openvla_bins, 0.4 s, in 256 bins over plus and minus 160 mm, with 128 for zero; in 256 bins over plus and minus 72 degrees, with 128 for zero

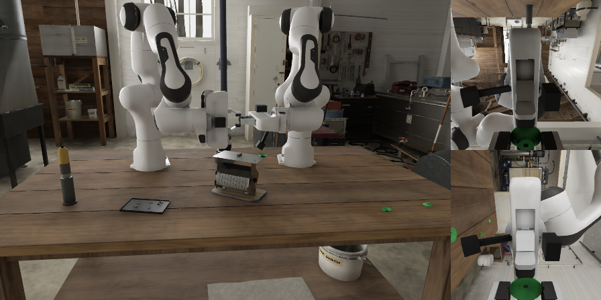R 42 -105 1090, 100 -2 9, 1 -96 -27, 29. L 62 -105 1091, -100 2 -9, 10 26 -96, 29. Camera 473, 1 -96 -27

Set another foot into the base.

128 128 128 128 128 128 0 128 128 128 128 128 128 127
